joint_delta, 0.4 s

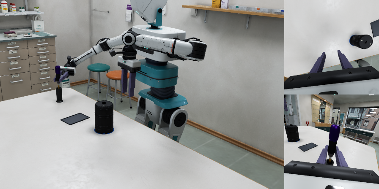R joints 23 71 -51 52 3 69 -120, 507 -479 162, 69 70 -17, 71 -70 0, 29. L joints 113 59 -100 105 -77 95 -134, 440 298 309, 2 0 -100, 0 -100 0, 52. Torso joints 402. Base. Camera 1179 1447 805, -55 -76 -35, -82 57 4

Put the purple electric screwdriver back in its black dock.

R511441496417476534482471 L499501500498502500497500 B500500500
